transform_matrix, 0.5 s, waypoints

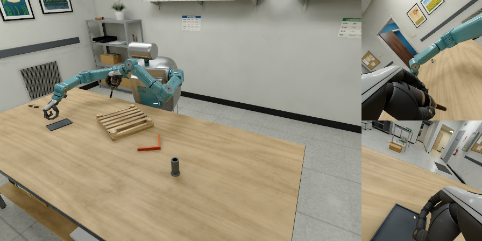R 725 -463 42, 20 24 -95, 86 -51 6, 0, tips 18 39 106, 20 52 108, 7 45 63. L 470 -106 243, -2 -30 -95, -27 92 -28, 25, tips 18 -28 123, 24 -68 124, 6 -69 124. Base. Camera 1654 835 761, -81 -31 -49, -35 94 -2
right matrix: 0.466 0.861 0.204 0.725 0.829 -0.505 0.239 -0.463 0.309 0.058 -0.949 0.042; gripper: 0.000; thumb: 0.018 0.039 0.106; index: 0.020 0.052 0.108; middle: 0.007 0.045 0.063
left matrix: -0.963 -0.270 -0.019 0.470 -0.252 0.921 -0.298 -0.106 0.098 -0.282 -0.954 0.243; gripper: 0.025; thumb: 0.018 -0.028 0.123; index: 0.024 -0.068 0.124; middle: 0.006 -0.069 0.124
base: 0.000 0.000 0.000

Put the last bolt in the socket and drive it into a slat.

right matrix: 0.322 0.933 0.161 0.658 0.823 -0.360 0.439 -0.418 0.468 -0.009 -0.884 0.073; thumb: 0.018 0.043 0.104; index: 0.020 0.049 0.105
left matrix: -0.981 -0.194 -0.011 0.480 -0.149 0.785 -0.601 -0.187 0.126 -0.588 -0.799 0.228; gripper: 0.010; thumb: 0.020 -0.056 0.111; index: 0.021 -0.052 0.119; middle: 0.006 -0.054 0.118
